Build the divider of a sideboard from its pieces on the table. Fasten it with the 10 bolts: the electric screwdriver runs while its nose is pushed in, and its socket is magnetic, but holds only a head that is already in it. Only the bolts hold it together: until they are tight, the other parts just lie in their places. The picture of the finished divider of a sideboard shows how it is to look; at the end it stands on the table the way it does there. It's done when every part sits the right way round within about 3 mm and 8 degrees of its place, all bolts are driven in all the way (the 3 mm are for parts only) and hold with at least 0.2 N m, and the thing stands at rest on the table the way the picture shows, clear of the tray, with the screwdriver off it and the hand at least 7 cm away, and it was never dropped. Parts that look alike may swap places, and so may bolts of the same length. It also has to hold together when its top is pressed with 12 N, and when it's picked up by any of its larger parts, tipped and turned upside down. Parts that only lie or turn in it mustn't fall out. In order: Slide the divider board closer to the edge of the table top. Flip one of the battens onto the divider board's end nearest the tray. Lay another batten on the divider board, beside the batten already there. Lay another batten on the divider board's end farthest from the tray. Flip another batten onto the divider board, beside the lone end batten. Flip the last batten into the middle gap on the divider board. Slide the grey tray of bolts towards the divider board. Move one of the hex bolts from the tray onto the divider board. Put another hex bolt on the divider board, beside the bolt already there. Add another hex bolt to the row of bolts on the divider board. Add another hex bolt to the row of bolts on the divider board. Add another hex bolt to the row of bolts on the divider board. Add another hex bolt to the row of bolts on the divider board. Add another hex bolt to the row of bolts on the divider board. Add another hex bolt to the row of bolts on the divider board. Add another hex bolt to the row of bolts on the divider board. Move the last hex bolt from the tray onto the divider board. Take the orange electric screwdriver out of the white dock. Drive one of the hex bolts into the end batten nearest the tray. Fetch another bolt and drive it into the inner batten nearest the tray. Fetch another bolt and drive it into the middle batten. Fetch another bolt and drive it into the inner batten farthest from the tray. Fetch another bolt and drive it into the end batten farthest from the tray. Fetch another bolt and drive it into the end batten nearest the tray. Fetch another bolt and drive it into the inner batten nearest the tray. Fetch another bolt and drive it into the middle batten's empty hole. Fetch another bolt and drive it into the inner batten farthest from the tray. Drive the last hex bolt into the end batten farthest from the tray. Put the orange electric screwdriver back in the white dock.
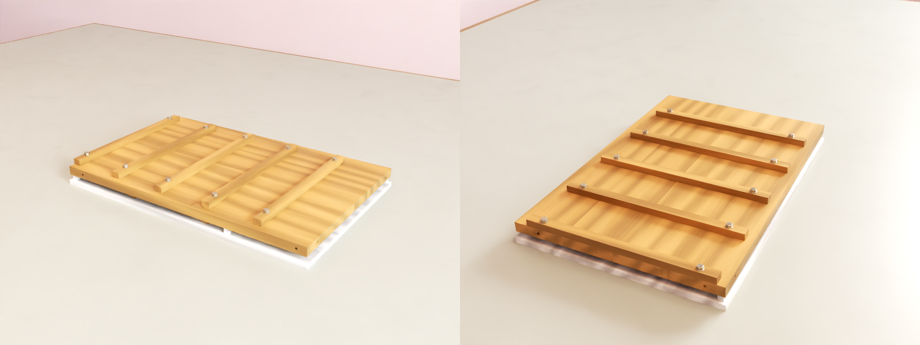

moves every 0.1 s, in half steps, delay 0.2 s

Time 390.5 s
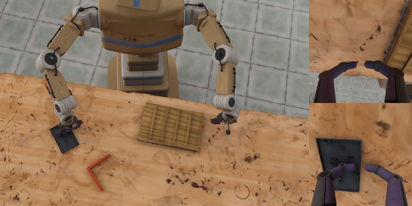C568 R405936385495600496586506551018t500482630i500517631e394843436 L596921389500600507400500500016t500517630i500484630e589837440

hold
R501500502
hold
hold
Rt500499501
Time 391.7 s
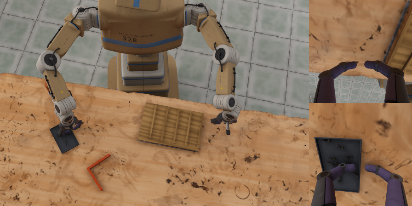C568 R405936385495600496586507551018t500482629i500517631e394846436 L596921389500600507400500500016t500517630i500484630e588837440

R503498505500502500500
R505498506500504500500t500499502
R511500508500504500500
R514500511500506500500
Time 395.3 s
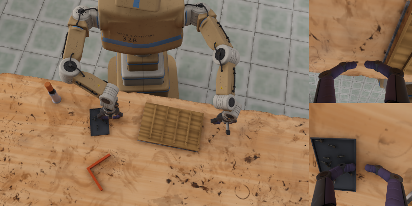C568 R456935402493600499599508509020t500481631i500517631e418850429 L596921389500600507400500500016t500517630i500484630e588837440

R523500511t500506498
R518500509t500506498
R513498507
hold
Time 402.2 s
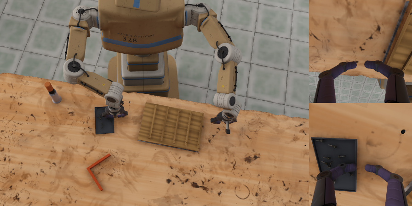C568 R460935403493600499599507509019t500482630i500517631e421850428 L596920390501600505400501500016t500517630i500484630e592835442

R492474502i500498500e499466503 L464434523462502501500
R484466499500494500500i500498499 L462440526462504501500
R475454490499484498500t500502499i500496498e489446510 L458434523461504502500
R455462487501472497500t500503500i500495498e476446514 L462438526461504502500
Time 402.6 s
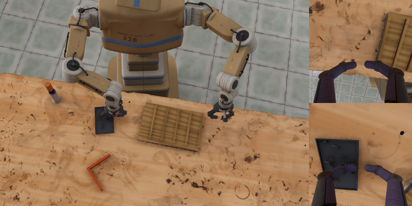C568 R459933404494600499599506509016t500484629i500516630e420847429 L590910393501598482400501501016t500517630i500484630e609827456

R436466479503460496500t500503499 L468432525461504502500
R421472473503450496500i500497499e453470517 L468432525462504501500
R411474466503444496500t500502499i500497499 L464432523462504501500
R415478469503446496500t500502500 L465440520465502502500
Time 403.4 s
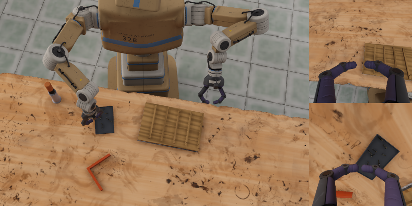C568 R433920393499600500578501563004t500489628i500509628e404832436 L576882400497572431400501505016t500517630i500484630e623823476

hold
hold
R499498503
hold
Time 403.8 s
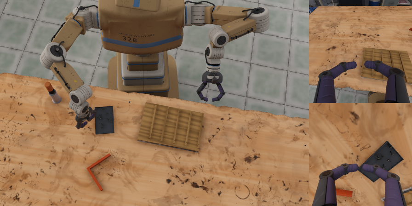C568 R428920391500600500570500571008t500487630i500512631e403831436 L574878401497567426400501505016t500517630i500484630e624822477

hold
B500507500
B499522500
B497536500
B497543499
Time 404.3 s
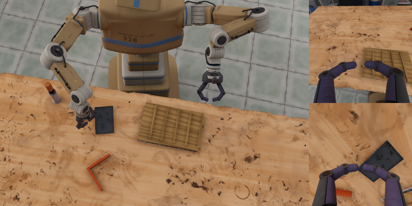C568 R429920391501600500570500571008t500487630i500512631e404831436 L576878401497567426400502505016t500517630i500484630e625822477

B497543499
L494496501 B498537500
B499522500
hold
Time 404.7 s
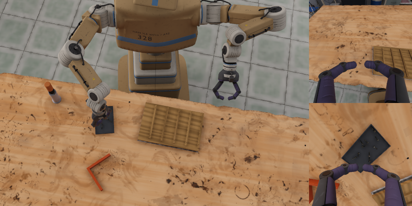C568 R449919393500600500570500571008t500487630i500512631e421831439 L595879403497567426400501505016t500517630i500484630e642822479

R490500503499500498500
hold
hold
hold
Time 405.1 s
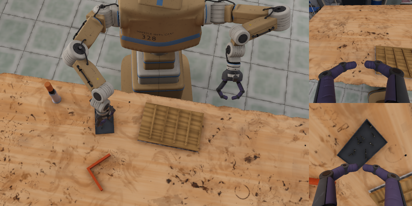C568 R451920394501600500570500571008t500487630i500512631e426831439 L597878403497567426400502506016t500517630i500484630e647821479

hold
hold
hold
hold
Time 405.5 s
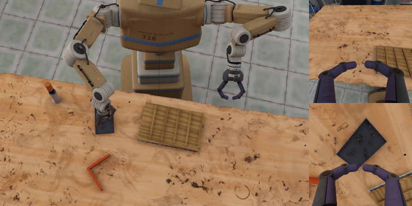C568 R452919394500600499570500571008t500487630i500512631e426831439 L598878403497567426400501505016t500517630i500484630e647822479

hold
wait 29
R499498503500498500500
R499500507500490500500
R497502513500480500500
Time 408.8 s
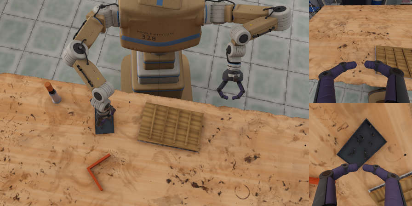C568 R451920394500600499570500571008t500487630i500512631e426831439 L598878403497567426400501505016t500517630i500484630e647822479

R497506520500466500500
R496510527500452500500
R496514531500440500500
R496514531500436500500e479508506
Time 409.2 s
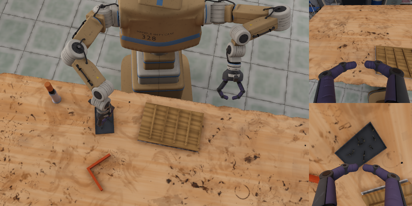C568 R451921396500600500554500584008t500487630i500512631e424831440 L598878403497567426400501505016t500517630i500484630e647822479

R493514535500432500500
R493514535500436500500
R496512531500444500500e480514505
R497510526500454500500
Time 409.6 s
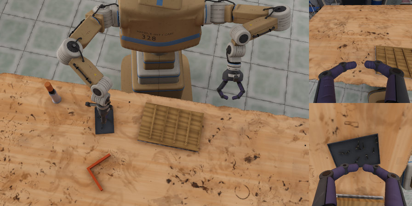C568 R450925403500600499509501600008t500487630i500512631e419831442 L598878403497567426400501505016t500517630i500484630e647822479

R497506517500468500500
R498502510500482500500
R499500507500494500500
hold
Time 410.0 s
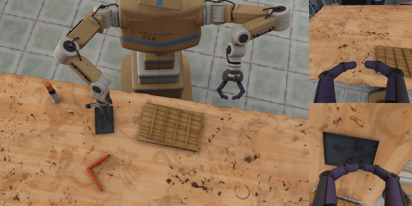C568 R450927407501600499478501598008t500487630i500512631e416833443 L598878403497567426400501505016t500517630i500484630e647822480

hold
hold
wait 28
R500506500500498500500
R500516500
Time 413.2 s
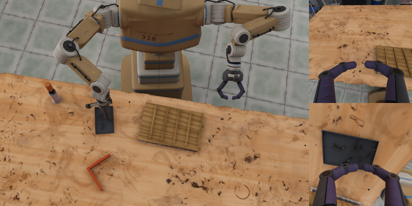C568 R450927408501600499477501597008t500487630i500512631e415833443 L598878403497567426400501505016t500517630i500484630e647822479

R501524502500498500500
R503528501499496498500
R503526501
R501520502
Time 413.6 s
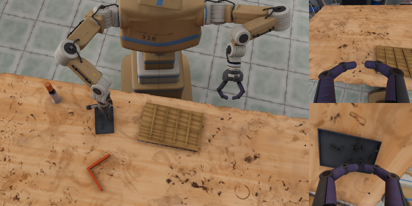C568 R450931407501600499475501597008t500487630i500512631e416835442 L598878403497567426400501505016t500517630i500484630e647822479

R499512503
R499504503
Re500514496
R501500502
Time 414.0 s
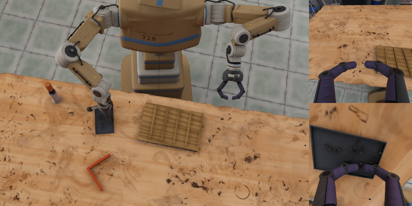C568 R450936407501600499474501597008t500487630i500512631e416838441 L598878403497567426400501505016t500517630i500484630e647822479

hold
hold
R498500501
Rt500499501
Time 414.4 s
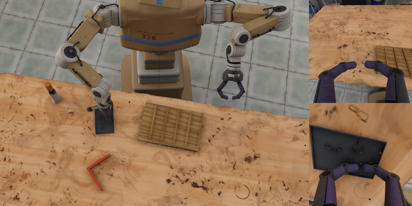C568 R451936407501600499474501597008t500487630i500512630e416839441 L598878403497567426400501505016t500517630i500484630e647821479

Ri500501501
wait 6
Rt500498501
Rt500504501i500496501
R499498503
R501498502i500495500
R501498502t500504500i500495500
Rt500504500i500495500
Rt500500499i500499500
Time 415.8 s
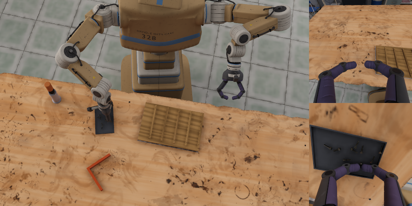C568 R451936407501600499474501597001t500491630i500509631e416839441 L598878403497567426400501505016t500517630i500484630e647822479

Rt500500499i500497498
hold
Rt500502499i500496498
hold
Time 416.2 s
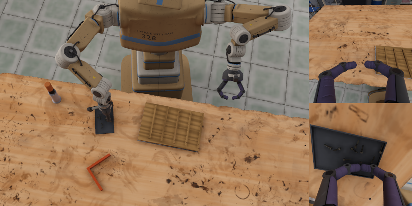C568 R451936407501600499474501597000t500492630i500506631e416839441 L598878403497567426400501505016t500517630i500484630e647822479

hold
hold
hold
hold
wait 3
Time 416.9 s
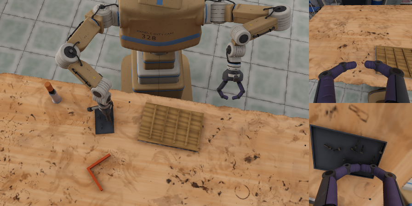C568 R451936407501600499474501597000t500492630i500506630e416839441 L598878403497567426400501505016t500517630i500484630e647822479

R499494503
R499490503
R499482503
R504474500
R516466492499504498500
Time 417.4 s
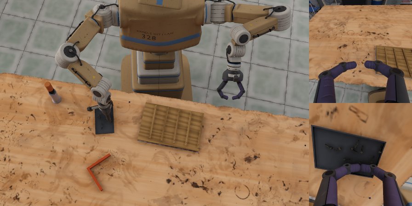C568 R451935407501600499474501597000t500492630i500506630e415839441 L598878403497567426400501505016t500517630i500484630e647822479

R531464482500510496500
R552472469499514494500
R570480458499520489500
R579490449497524486500
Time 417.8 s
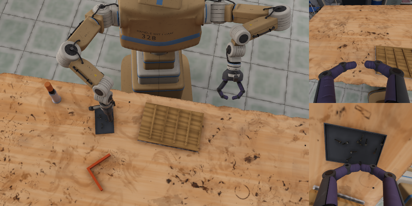C568 R456928404504600499479502598000t500492630i500506630e417836441 L598878403497567426400501505016t500517630i500484630e647821479

R582498445495526487500
R583498447495526487500
R581496448496524484500
R580496450496524484500
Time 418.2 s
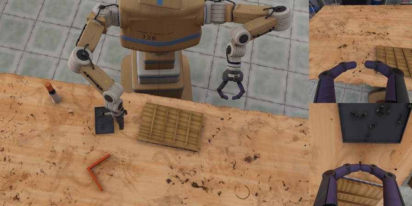C568 R473927392512599496497504600000t500492630i500506630e430838436 L598878403497567426400501505016t500517630i500484630e647821479

R573500454495522487500
R555504463495518491500
R537506472496514493500
R517506485
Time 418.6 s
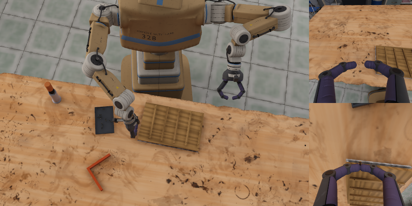C568 R490927381521597492515505599000t500492630i500506630e444843432 L598878403497567426400501505016t500517630i500484630e647821479

R504504494
hold
R499498503497500499500
hold
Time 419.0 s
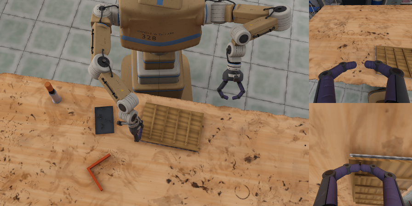C568 R494928378523597490519506598000t500492630i500506630e451846431 L598878403497567426400501505016t500517630i500484630e647821479

hold
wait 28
R495498503
R490500503500502500500
R490502503
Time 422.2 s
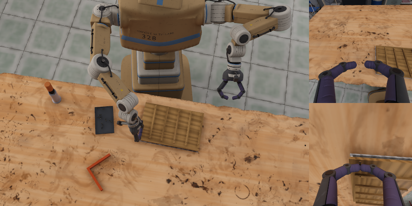C568 R494928378523597489519507598000t500492630i500506630e450846431 L598878403497567426400501505016t500517630i500484630e647821479

R493502504
hold
hold
hold
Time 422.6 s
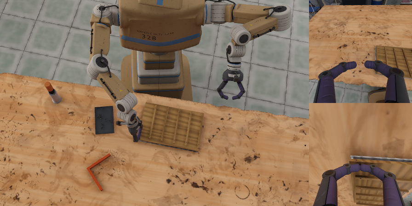C568 R493929378523597489520506598000t500492630i500506630e449846431 L598878403497567426400501505016t500517630i500484630e647821479

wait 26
R497500504t500501500
Ri500497498
R497502504
R498502501
R498502501
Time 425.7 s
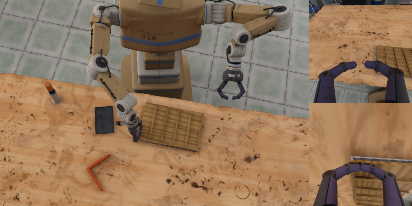C568 R493929378523597489520506598000t500492630i500506630e449846431 L598878403497567426400501505016t500517630i500484630e647821479

R499500503
R499498503i500498498
R501496502
hold
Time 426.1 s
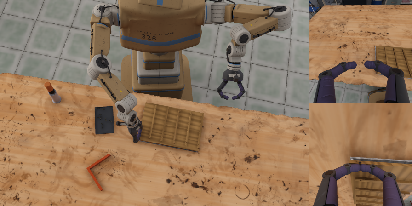C568 R493930377523597489520506598000t500492630i500506630e449847431 L598878403497567426400501505016t500517630i500484630e647821479

hold
R500498504i500498499
hold
hold
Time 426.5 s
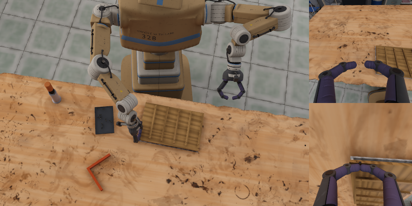C568 R493930377523597489520506598000t500492630i500506630e450847431 L598878403497567426400501505016t500517630i500484630e647821479

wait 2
Ri500499499
Rt500501500i500499500
Rt500498500i500502500
Rt500496500i500503500
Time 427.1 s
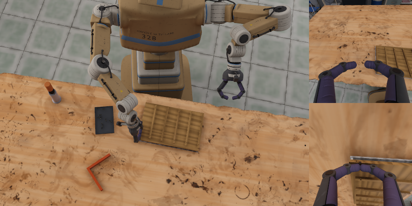C568 R493930377523597489520506598000t500492630i500506630e450847431 L598878403497567426400501505016t500517630i500484630e647821479

Ri500503500
Rt500498500i500503500
Ri500503501
hold
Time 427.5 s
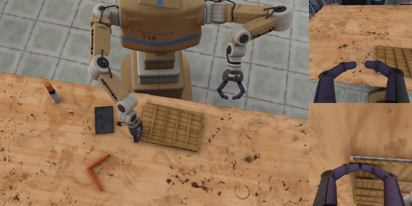C568 R494930377523597489520506598002t500489630i500508630e450847431 L598878403497567426400501505016t500517630i500484630e647821479

R497496504i500502500
R497492504
R497488504t500499500
R499480503i500501500
R501474502i500501500
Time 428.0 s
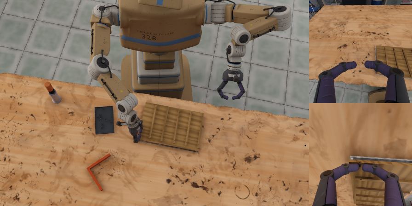C568 R493929377523597489520507598006t500488630i500511630e450846431 L598878403497567426400501505016t500517630i500484630e647821479

R501470502
R499472503t500499500
R499482503
hold
